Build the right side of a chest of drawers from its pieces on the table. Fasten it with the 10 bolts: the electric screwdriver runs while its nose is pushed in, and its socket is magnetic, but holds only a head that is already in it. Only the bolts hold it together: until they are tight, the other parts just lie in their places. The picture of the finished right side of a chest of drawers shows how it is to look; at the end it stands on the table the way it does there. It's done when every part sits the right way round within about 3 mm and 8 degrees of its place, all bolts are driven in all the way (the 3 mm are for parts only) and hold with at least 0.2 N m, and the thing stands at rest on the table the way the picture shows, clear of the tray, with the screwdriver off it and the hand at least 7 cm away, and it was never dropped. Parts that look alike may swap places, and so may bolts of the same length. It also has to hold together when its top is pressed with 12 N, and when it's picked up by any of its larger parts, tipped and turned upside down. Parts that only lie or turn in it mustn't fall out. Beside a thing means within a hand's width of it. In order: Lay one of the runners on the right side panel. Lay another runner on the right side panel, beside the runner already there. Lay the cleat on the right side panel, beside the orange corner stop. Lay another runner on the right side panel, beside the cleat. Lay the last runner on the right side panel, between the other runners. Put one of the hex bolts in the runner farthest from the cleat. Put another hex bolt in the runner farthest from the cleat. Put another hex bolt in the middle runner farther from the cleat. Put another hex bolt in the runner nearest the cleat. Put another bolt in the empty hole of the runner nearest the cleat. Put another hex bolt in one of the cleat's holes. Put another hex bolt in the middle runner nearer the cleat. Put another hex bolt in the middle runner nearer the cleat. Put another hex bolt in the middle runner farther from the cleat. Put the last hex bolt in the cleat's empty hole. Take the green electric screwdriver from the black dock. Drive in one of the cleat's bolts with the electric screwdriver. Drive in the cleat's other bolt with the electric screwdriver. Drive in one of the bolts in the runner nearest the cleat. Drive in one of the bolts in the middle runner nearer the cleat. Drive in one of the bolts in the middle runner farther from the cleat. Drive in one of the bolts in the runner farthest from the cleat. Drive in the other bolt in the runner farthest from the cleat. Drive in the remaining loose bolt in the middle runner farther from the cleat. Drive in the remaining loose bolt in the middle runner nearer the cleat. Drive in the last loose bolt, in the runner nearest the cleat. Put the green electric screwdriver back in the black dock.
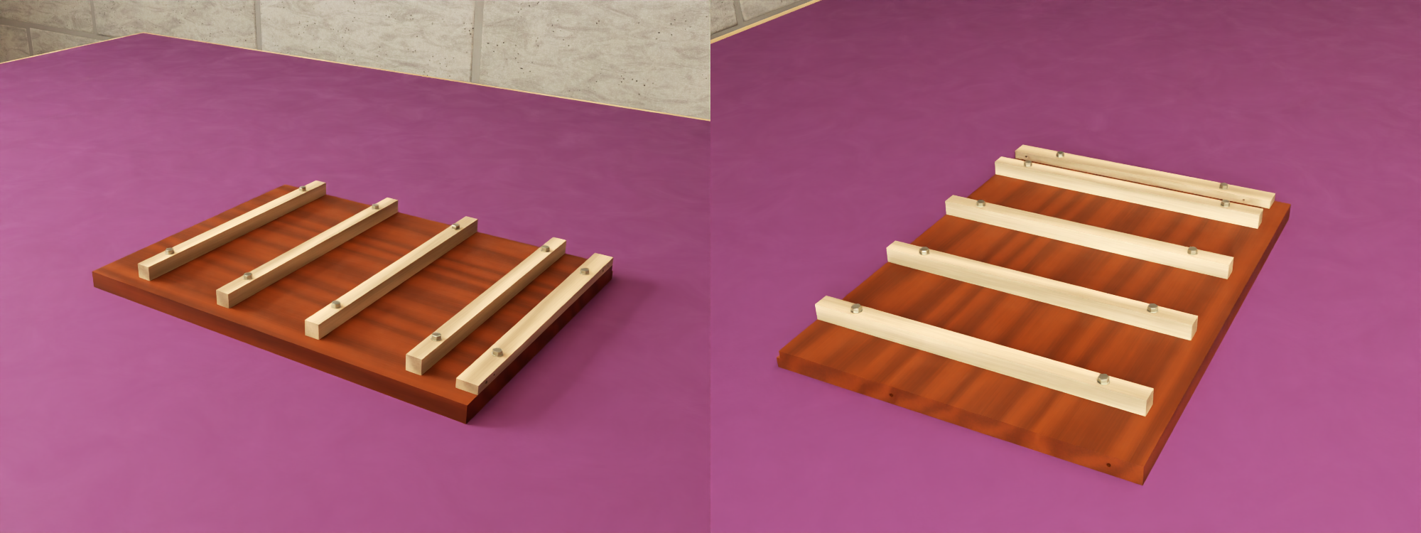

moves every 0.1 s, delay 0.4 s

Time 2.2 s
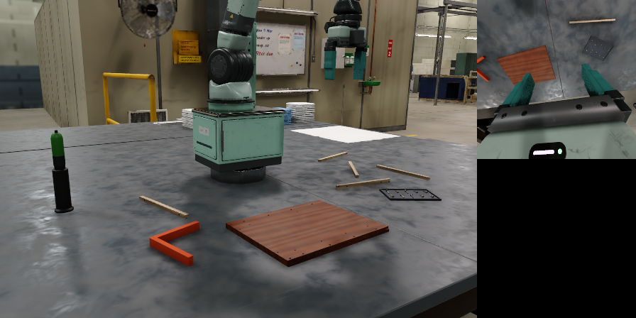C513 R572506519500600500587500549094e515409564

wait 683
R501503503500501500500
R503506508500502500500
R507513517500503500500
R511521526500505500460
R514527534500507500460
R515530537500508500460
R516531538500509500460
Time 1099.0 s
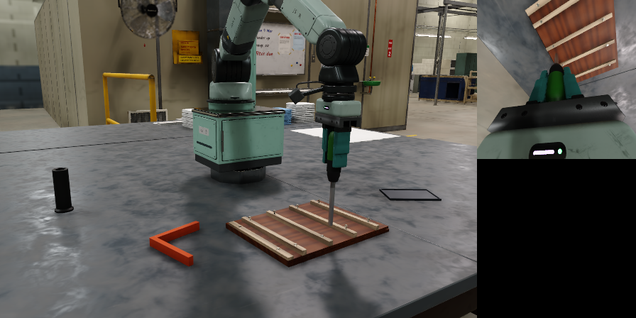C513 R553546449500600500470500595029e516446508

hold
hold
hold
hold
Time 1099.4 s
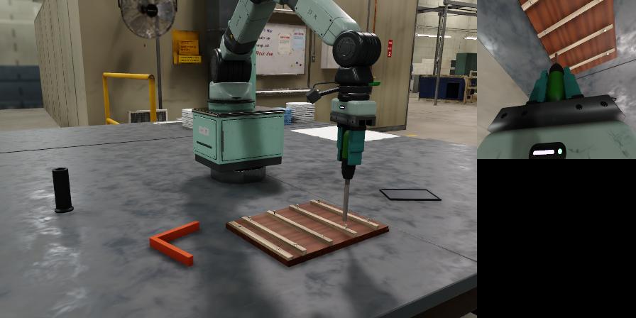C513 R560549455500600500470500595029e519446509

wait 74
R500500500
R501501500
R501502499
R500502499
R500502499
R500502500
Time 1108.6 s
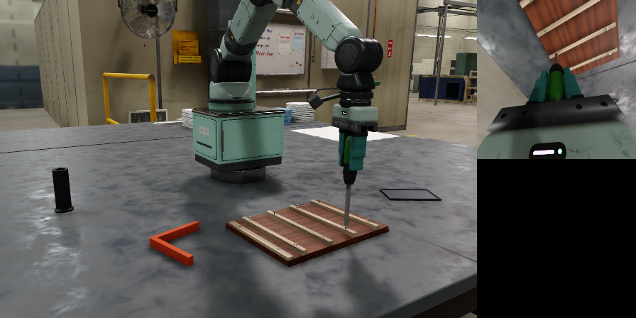C513 R561551454500600500470500595029e520448508

hold
hold
hold
R500504500
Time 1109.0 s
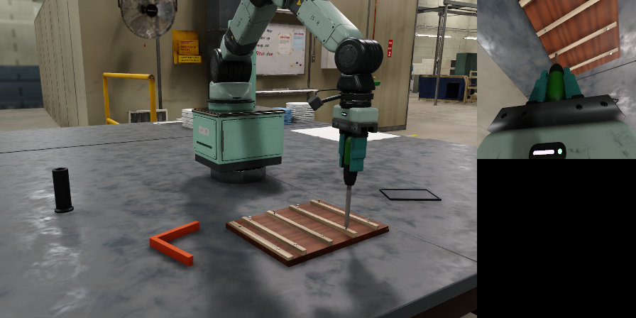C513 R561552454500600500470500595029e520448508

hold
hold
hold
hold
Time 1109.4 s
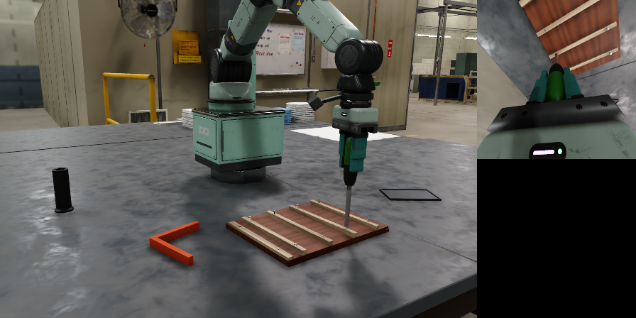C513 R561552454500600500470500595029e520448508

R500504501
hold
hold
hold
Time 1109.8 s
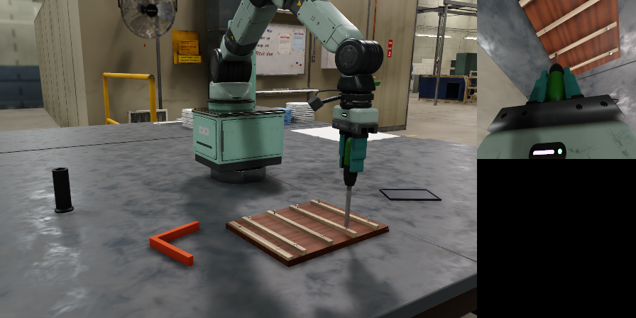C513 R561552454500600500470499595029e520448508

hold
R500504500
hold
hold
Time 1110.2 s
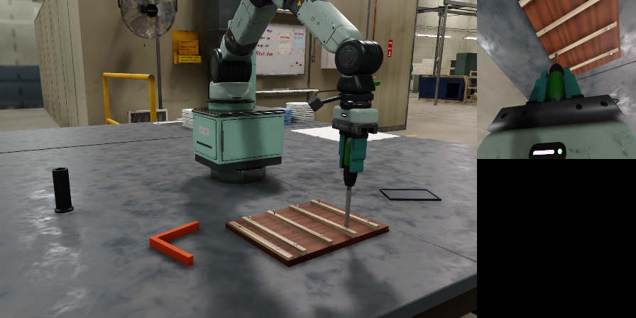C513 R561552454500600500470500595029e520448508

hold
hold
R500504501
hold
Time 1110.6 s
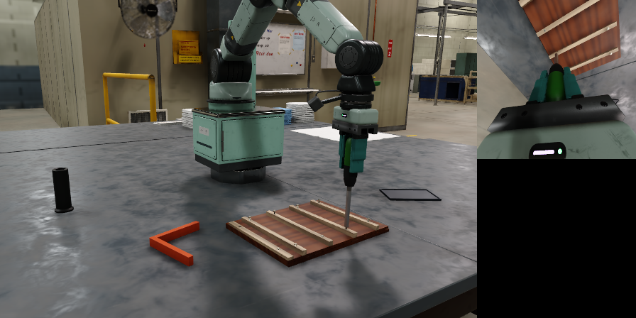C513 R561552454500600501470499595029e520448508

hold
hold
hold
hold
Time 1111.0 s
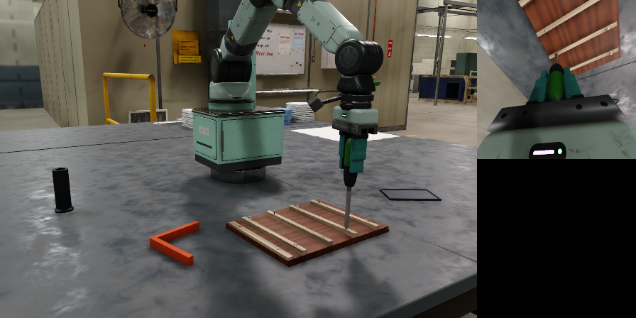C513 R561552454500600500470500595029e520448508

R500504500
hold
hold
hold
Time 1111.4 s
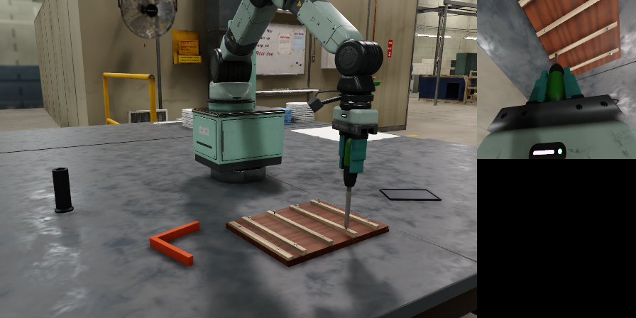C513 R561552454500600500470500595029e520448508

R500504501
hold
hold
hold
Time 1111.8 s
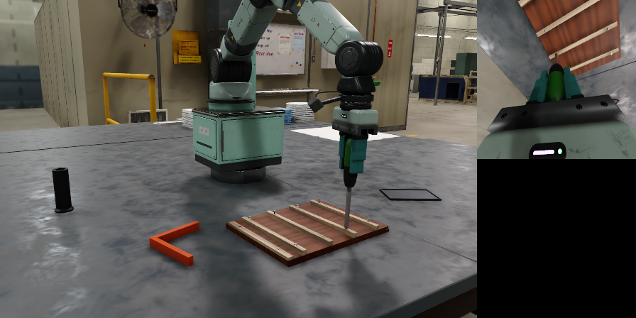C513 R561553454500600501470499595029e520448508

hold
hold
R500504500
hold
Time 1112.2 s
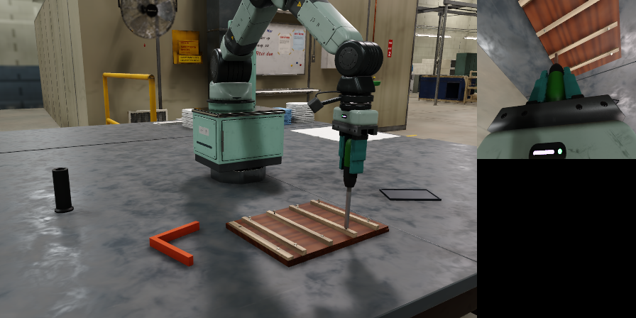C513 R561553454500600500470500595029e520448508

hold
hold
R500504501
hold
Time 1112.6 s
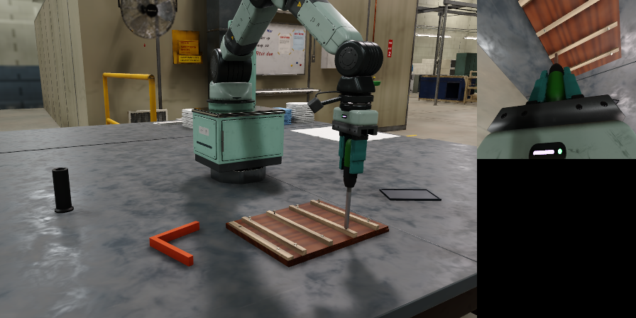C513 R561553454500600500470499595029e520449508

hold
hold
hold
hold
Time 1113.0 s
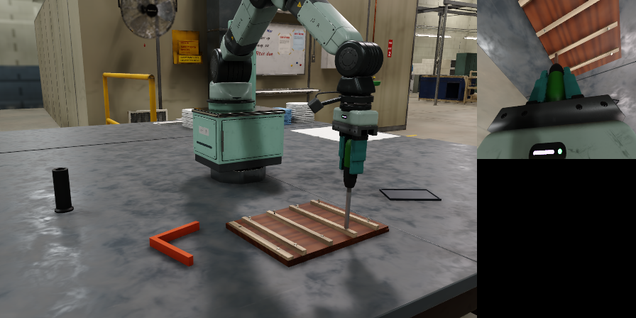C513 R561553454500600500470500595029e520448508

R500504500
hold
hold
R500504501
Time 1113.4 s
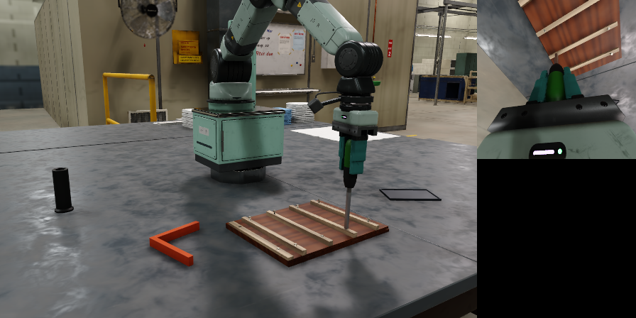C513 R561553454500600500470500595029e520448508

hold
hold
hold
hold
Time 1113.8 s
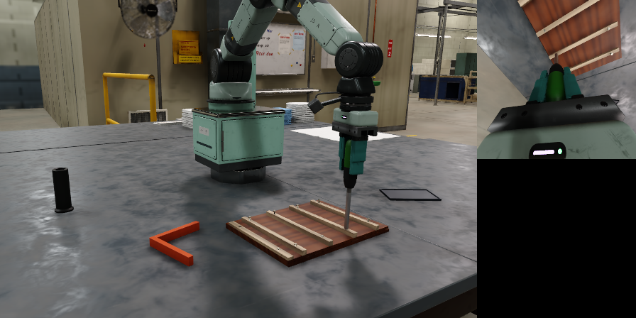C513 R561553454500600500470499595029e520449508

R500504500
R500504500500501500500
hold
hold
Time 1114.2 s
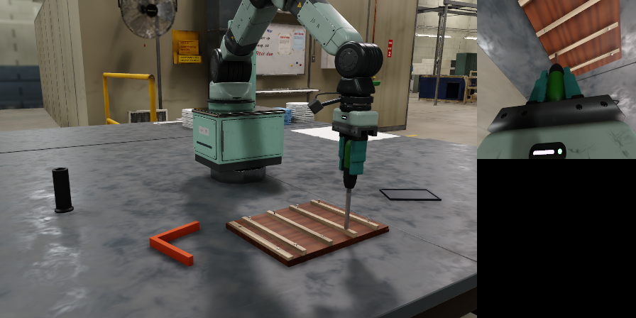C513 R561553454500600500469500595029e520449508

hold
hold
hold
hold
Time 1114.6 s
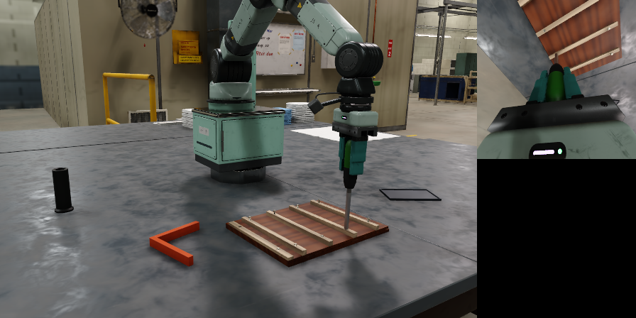C513 R561553454500600500470499595029e520449508

hold
hold
R500502500
R499499500
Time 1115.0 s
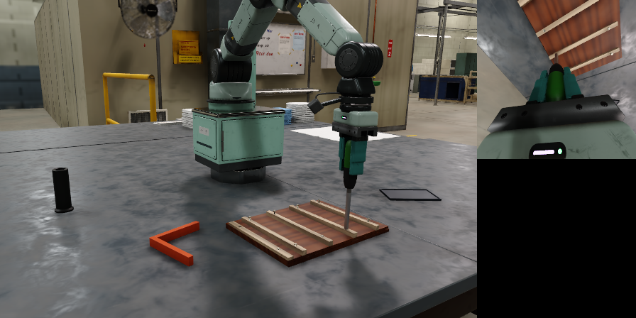C513 R561553454500600500470499595029e520449508

R499498500
R499498500500499500500
R500497500500494500500
R500497500500491500500
R500496500500498501500
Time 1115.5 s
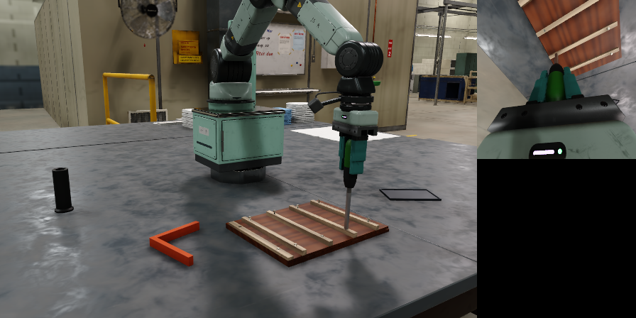C513 R561553454500600500470500595029e520448508

R500496500500507501500
R500497500500507500500
R500498500
R500498500500501500500
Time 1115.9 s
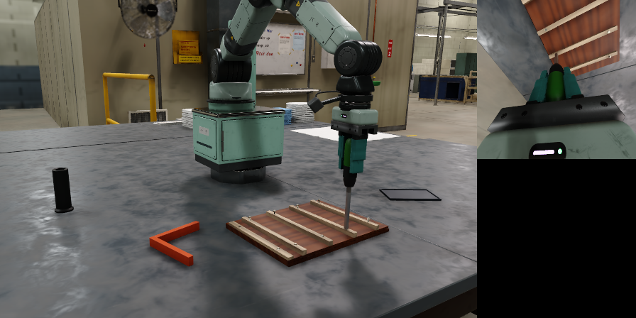C513 R561552454500600500463500593029e519448508

hold
hold
hold
hold
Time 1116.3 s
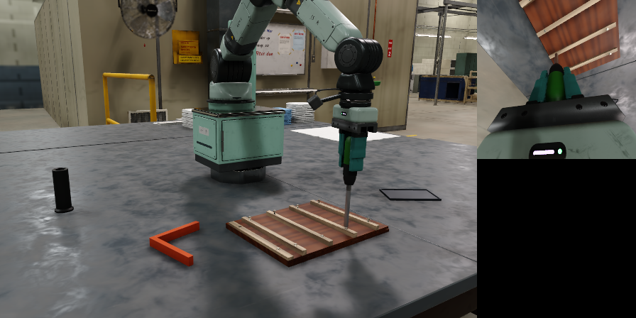C513 R561551454500600500470500595029e520447508

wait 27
R502497501
R504492503
R513488508
R524487515
R530491518
R528498517
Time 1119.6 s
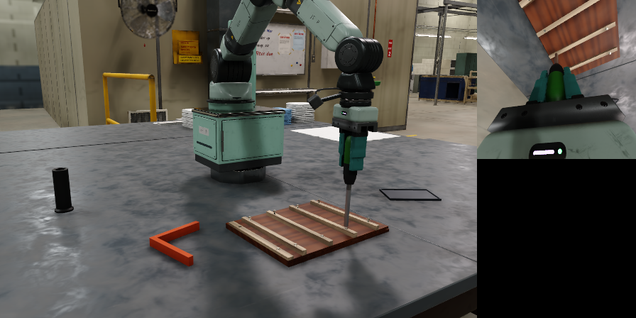C513 R561550455500600500470499595029e520447509

R522504513
R513507508
R507506504
hold
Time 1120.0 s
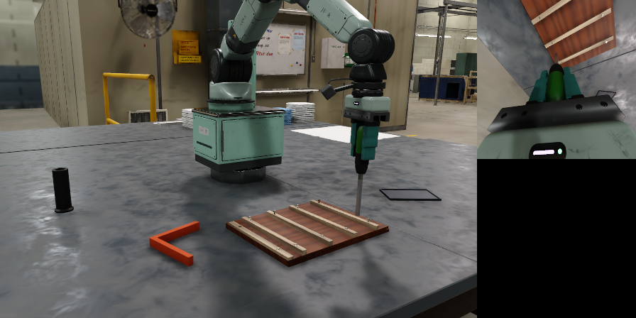C513 R571546461499600500470500595029e526445513

R500500500
hold
hold
R500499500
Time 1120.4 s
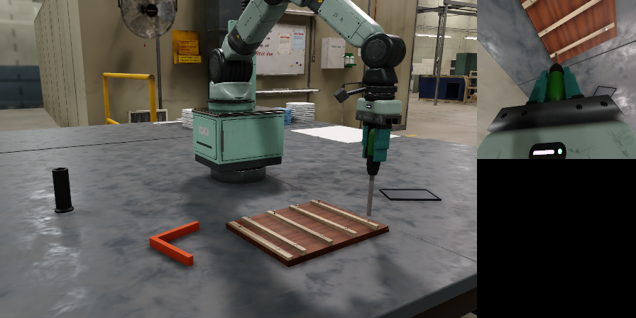C513 R577549464499600500470500595029e529446513

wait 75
R500501501
R500502502
R500503501
R500502500
R500501500
R500501500
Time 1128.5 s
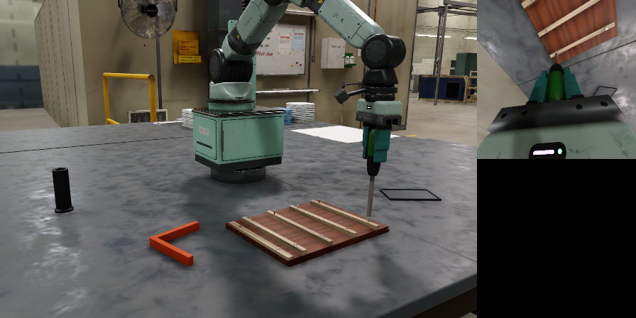C513 R577549464500600500470500595029e529446513

R500502500
R500502500
R500502500
R500502500
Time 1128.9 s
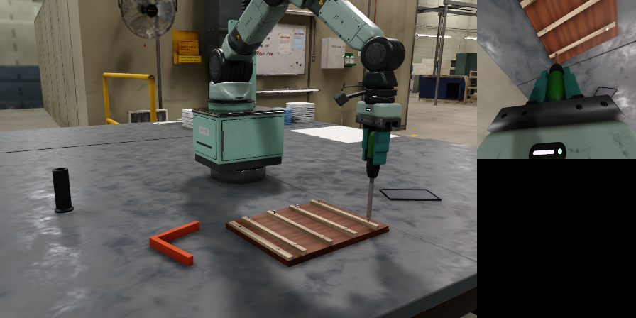C513 R577550464500600500470500595029e529447513

R500503500
hold
R500503500
R500503500
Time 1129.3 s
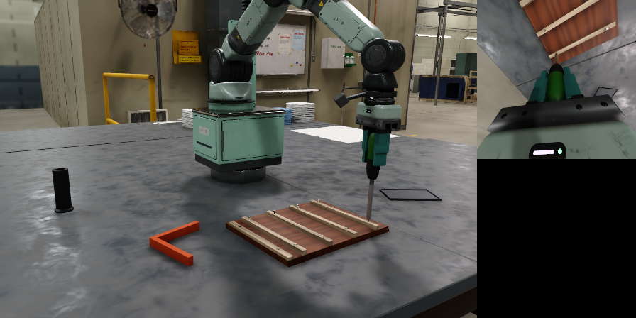C513 R577551464500600501470499595029e529447513

R500504500
R500504500
hold
hold
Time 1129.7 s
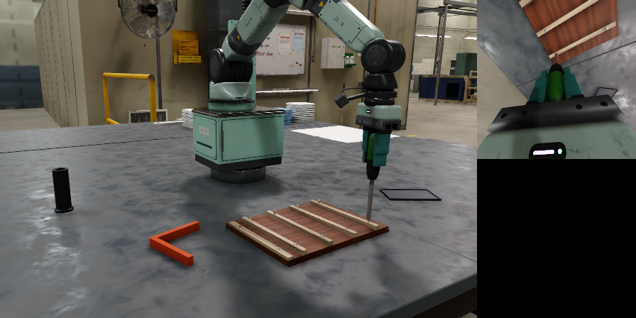C513 R577551464499600501470499595029e529447513

R500504500
hold
hold
hold
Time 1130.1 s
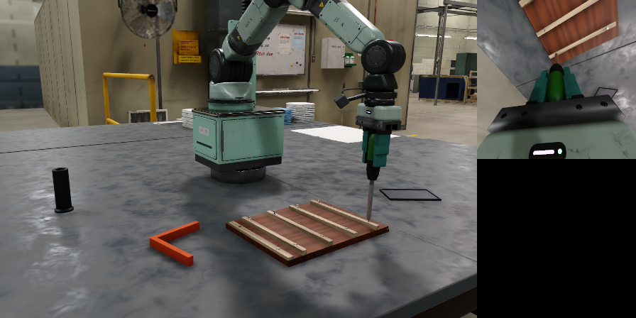C513 R577552464499600501470499595029e529448512

hold
hold
hold
R500504500
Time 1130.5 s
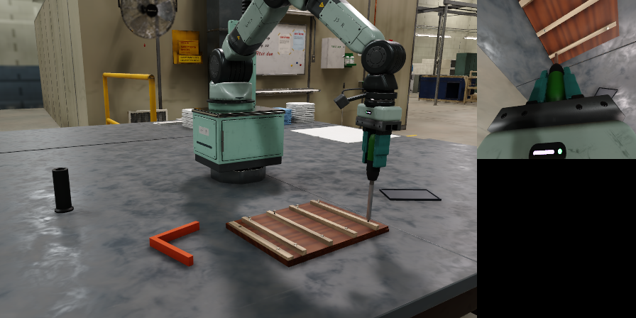C513 R577552464499600501470499595029e530448512

hold
hold
hold
hold
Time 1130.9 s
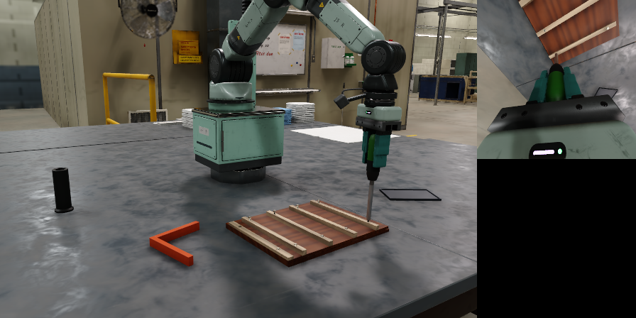C513 R577552464499600501470499595029e530448512

hold
hold
R500504500
hold
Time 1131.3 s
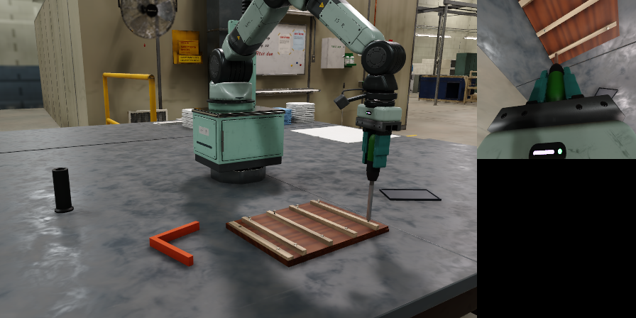C513 R577552464499600501470499595029e530448512

hold
hold
hold
hold
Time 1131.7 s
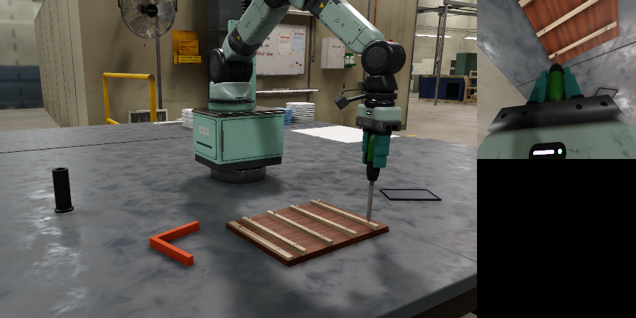C513 R577552464499600501470499595029e530448512

hold
hold
R500504500
hold
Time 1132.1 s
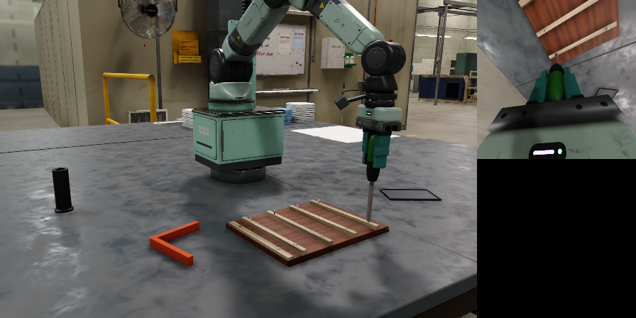C513 R577552464499600501470499595029e530448512

hold
hold
hold
hold
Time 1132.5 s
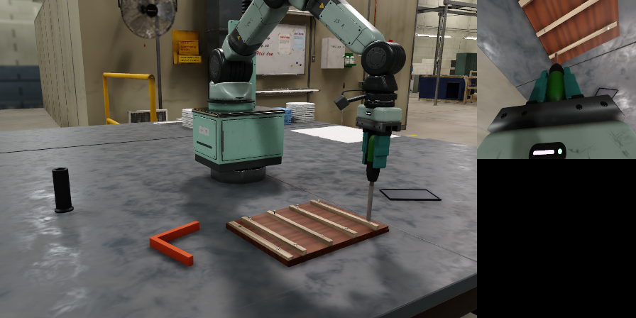C513 R577552464499600501470499595029e530448512

hold
hold
R500504500
hold
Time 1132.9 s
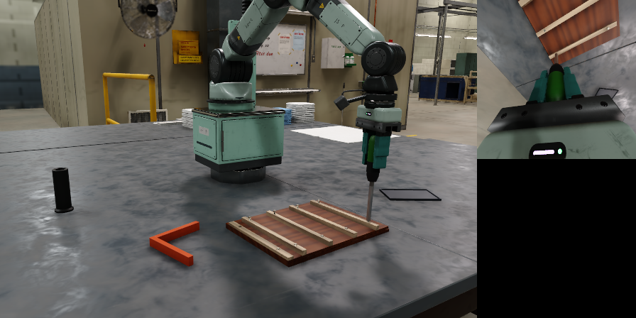C513 R577553464499600501470499595029e530448512

hold
hold
hold
hold
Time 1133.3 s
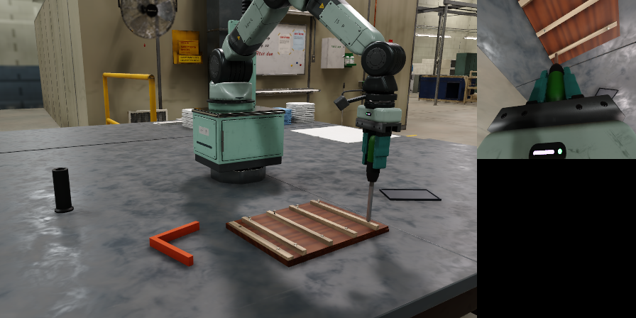C513 R577553464499600501470499595029e530448512

hold
R500504500
hold
hold
